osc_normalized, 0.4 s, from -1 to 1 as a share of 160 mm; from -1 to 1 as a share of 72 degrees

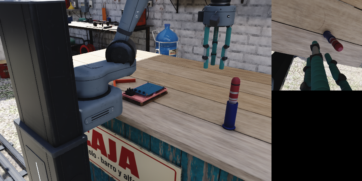R 429 -265 1003, -1 0 -100, 86 -50 0, 46. Base. Camera -356 -622 1242, 67 64 -38, 69 -73 -2

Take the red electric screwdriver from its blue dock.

[0.077, -0.328, 0.198, -0.004, -0.001, -0.265, 0.28, 0.000, 0.000, 0.000]
